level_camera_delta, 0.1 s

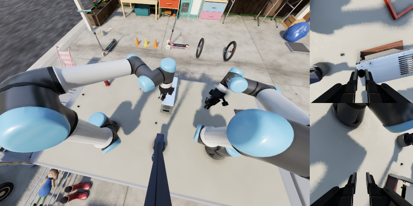R 400 695 358, -32 87 -37, -90 -40 -16, 22. L 61 613 387, -1 100 0, 48 0 88, 15. Camera 846, 0 87 49, 100 0 0

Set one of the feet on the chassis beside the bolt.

R551513493485508496500 L506517497500494500485
